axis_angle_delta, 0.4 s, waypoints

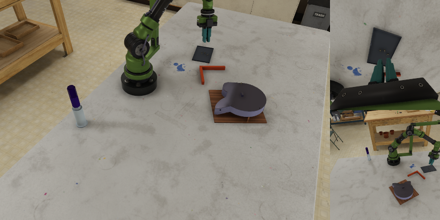R 183 399 88, 14 -18 -97, 78 62 0, 11. Camera 542 -841 811, -31 64 -70, 90 44 1

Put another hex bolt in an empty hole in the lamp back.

position: -0.1 0.2 -2.8; rotation: 0.93 0.31 0.20 0.2
